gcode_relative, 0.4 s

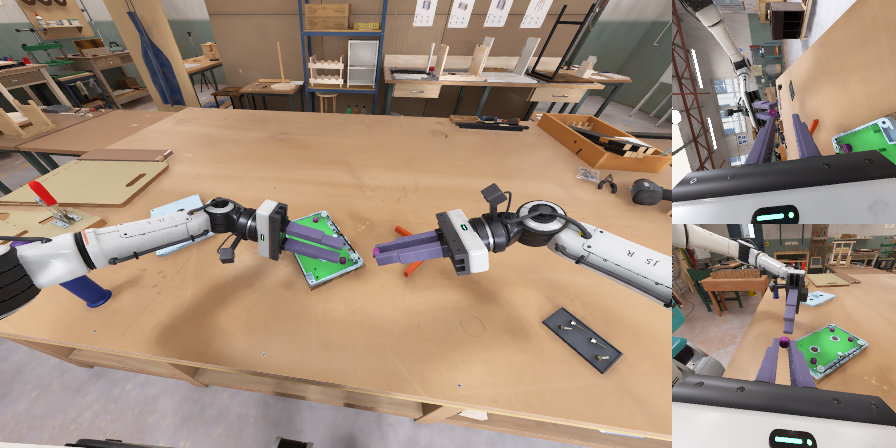R 450 -44 165, -5 92 -38, 99 -1 -16, 18. L 457 52 153, -10 -98 -18, -5 19 -98, 32. Base. Camera 152 11 517, 72 9 -68, 13 -99 0

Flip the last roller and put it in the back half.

T1 G91 G1 X0.0 Y28.2 Z0.7 A2.3 B0.9 C0.1 S13.0
T2 G91 G1 X-6.2 Y-13.7 Z8.7 A-7.8 B6.0 C5.0 S31.5
